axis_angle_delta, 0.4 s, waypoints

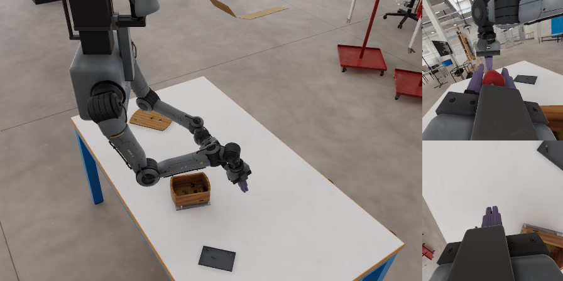R 587 -256 970, 31 -9 -95, -85 -46 -24, 2. L 485 -98 1017, 33 -93 18, -80 -38 -47, 39. Base. Camera 326 -1477 2277, 7 76 -64, 100 -7 3

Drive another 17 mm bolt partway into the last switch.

right position: 0.0 0.0 0.1; gripper: 0.0
left position: 0.4 -0.5 -0.1; rotation: -0.79 -0.55 0.27 0.2; gripper: 0.0
